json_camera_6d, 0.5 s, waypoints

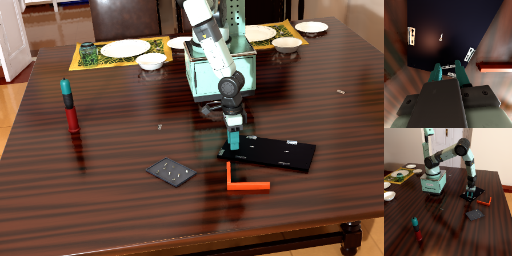R 143 51 1751, 7 87 49, 13 48 -87, 35. Camera 947, -6 -87 -49
{"arm": {"position": [0.143, 0.051, 1.751], "rotation": [0.989, -0.121, 0.083, 0.132, 0.477, -0.869], "gripper": 0.035}}

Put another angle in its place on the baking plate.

{"arm": {"position": [0.211, 0.041, 1.704], "rotation": [0.998, -0.046, -0.052, -0.023, 0.490, -0.871], "gripper": 0.028}}
